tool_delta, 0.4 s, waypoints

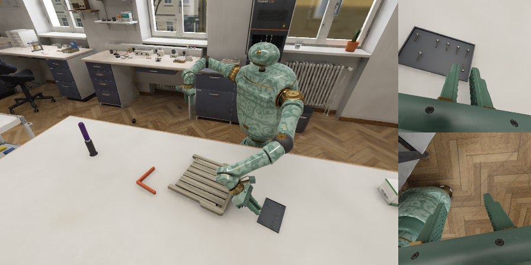R -78 672 1335, 0 100 0, -62 1 78, 58. L 257 758 477, 69 62 -38, -47 -2 -88, 17. Base. Camera 823, 0 58 81, 100 0 0

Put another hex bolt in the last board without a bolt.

L497500538499512503500
